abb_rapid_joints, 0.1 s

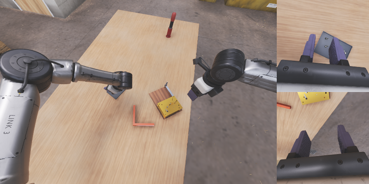R joints 104 55 -103 119 97 -85 -145, 450 -251 286, 0 0 -100, 46 -89 0, 60. L joints 97 17 -129 94 71 -91 -27, 554 192 142, 23 66 -71, 95 -31 2, 32. Torso joints 334. Base. Head 2 62. Camera 224 2 704, 47 2 -88, 3 -100 0
T_ROB_R: MoveAbsJ [103.8,55.3,-102.6,118.9,96.5,-85.3,-144.8], vmax, fine, tool0;
T_ROB_R: g_MoveTo 59.8;
T_ROB_L: MoveAbsJ [97.0,16.8,-128.5,93.6,70.8,-91.5,-27.2], vmax, fine, tool0;
T_ROB_L: g_MoveTo 32.2;
Set_torso [333.7];
Set_base [0.0,0.0,0.0];
Set_head [2.0,62.1];

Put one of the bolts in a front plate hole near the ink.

T_ROB_R: MoveAbsJ [104.5,55.2,-102.7,118.9,97.1,-85.4,-144.8], vmax, fine, tool0;
T_ROB_L: MoveAbsJ [94.3,15.0,-130.0,93.9,57.9,-91.6,-32.1], vmax, fine, tool0;
Set_torso [330.6];
Set_head [1.8,62.0];
